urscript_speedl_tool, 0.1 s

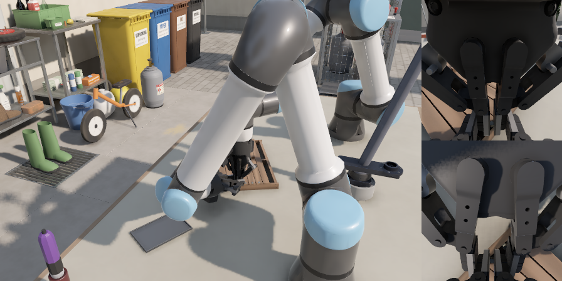R 78 642 954, -2 100 0, -73 -1 68, 5. L 65 646 942, 67 34 66, 70 0 -72, 31. Camera 1454, -1 47 88, 100 2 0

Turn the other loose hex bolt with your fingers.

speedl(in_tool([0.000, 0.000, 0.000, 0.00, 0.00, 0.00]), a=5) # right
rq_move(255) # right
speedl(in_tool([0.000, 0.000, 0.000, 0.00, 0.00, 0.00]), a=5) # left
rq_move(255) # left
